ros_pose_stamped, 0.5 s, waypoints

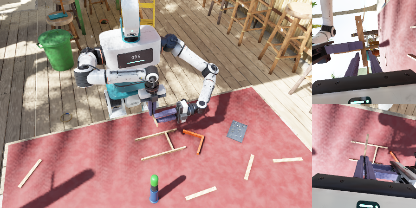R 429 -1 250, 1 0 -100, 0 100 0, 5. L 467 11 240, 0 -100 1, 1 -1 -100, 32. Base. Camera 1222 -277 1186, -65 24 -72, 34 94 1
right_pose: {position: {x: 0.4287, y: -0.0008, z: 0.2504}, orientation: {x: -0.002, y: 1.000, z: 0.001, w: 0.003}}
right_gripper: {position: 0.0052}
left_pose: {position: {x: 0.4671, y: 0.0109, z: 0.2402}, orientation: {x: 0.003, y: 0.705, z: -0.709, w: 0.001}}
left_gripper: {position: 0.0316}
base: {forward: 0.0000, left: 0.0000, turn_left: 0.000}

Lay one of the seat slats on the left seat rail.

right_pose: {position: {x: 0.4287, y: -0.0008, z: 0.2505}, orientation: {x: -0.002, y: 1.000, z: 0.001, w: 0.003}}
right_gripper: {position: 0.0000}
left_pose: {position: {x: 0.4671, y: 0.0109, z: 0.2406}, orientation: {x: -0.001, y: 0.705, z: -0.709, w: -0.003}}
left_gripper: {position: 0.0000}
base: {forward: -0.0002, left: 0.0000, turn_left: 0.000}
